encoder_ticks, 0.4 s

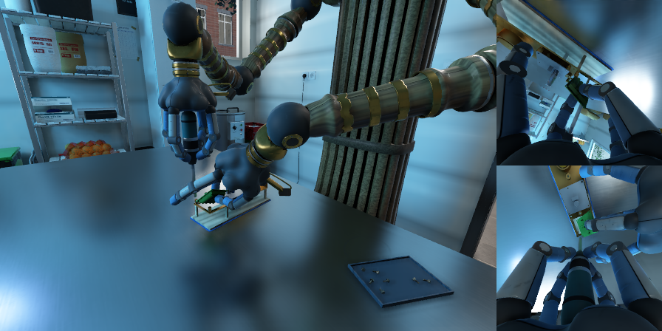R joints 9 43 -48 80 32 -108 6, 727 -11 191, 0 0 -100, 82 57 0, 26, tips 0 -22 176, 23 1 175, 0 24 176, -23 0 176. L joints 50 54 -106 86 91 -40 -66, 682 38 88, 14 -70 -70, 6 71 -70, 7, tips 0 13 179, 116 0 177, 1 -13 179, -115 0 177. Torso joints 473. Base. Camera 945 519 345, -57 -76 -32, -80 60 1
2152,2532,1502,2958,2409,816,2120,26,0,-22,176,23,1,175,0,24,176,-23,0,176,2621,2667,844,3023,3087,1590,1296,7,0,13,179,116,0,177,1,-13,179,-115,0,177,473,0,0,2048

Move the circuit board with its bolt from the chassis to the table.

2150,2538,1508,2969,2414,799,2125,11,-1,-2,163,-9,2,152,0,-13,149,11,3,152,2623,2668,844,3025,3087,1589,1296,0,0,7,175,116,0,177,-1,-3,173,-115,0,177,473,0,0,2048
